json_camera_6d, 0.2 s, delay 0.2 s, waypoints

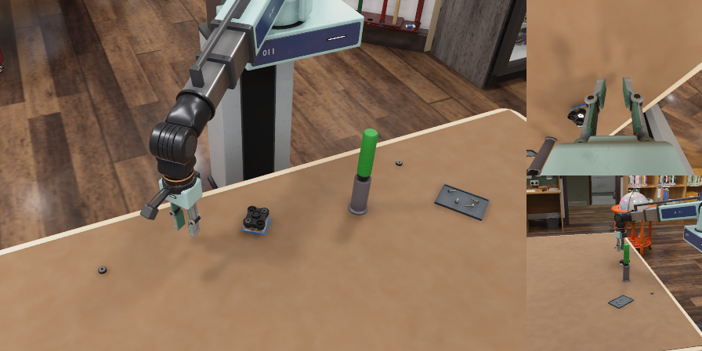R -167 109 1121, 1 75 66, -85 -34 40, 28. Base. Camera 879, 0 -75 -66
{"arm": {"position": [-0.167, 0.109, 1.121], "rotation": [-0.522, 0.570, -0.635, -0.853, -0.341, 0.395], "gripper": 0.028}, "base": [0.000, 0.000, 0.000]}

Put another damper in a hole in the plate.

{"arm": {"position": [-0.225, 0.130, 1.106], "rotation": [-0.341, 0.618, -0.708, -0.940, -0.225, 0.256], "gripper": 0.028}, "base": [0.000, 0.000, 0.000]}
